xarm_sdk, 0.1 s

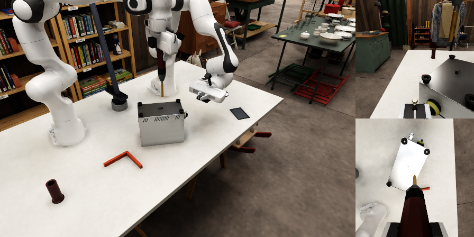R 449 -24 475, -1 0 -100, 98 -22 -1, 34. L 531 150 230, 8 -99 -6, -100 -8 0, 2. Camera 1175 -675 847, -57 58 -58, 72 70 0
right.set_servo_cartesian([449.2, -23.6, 474.6, -179.7, 0.3, 77.6])
right.set_gripper_position(357)
left.set_servo_cartesian([530.7, 149.8, 230.1, 178.5, -86.6, -83.7])
left.set_gripper_position(26)

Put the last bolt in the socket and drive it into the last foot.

right.set_servo_cartesian([472.3, 25.1, 487.3, -179.8, 0.2, 77.8])
right.set_gripper_position(251)
left.set_servo_cartesian([530.7, 149.8, 230.1, 178.7, -86.7, -83.9])
left.set_gripper_position(59)
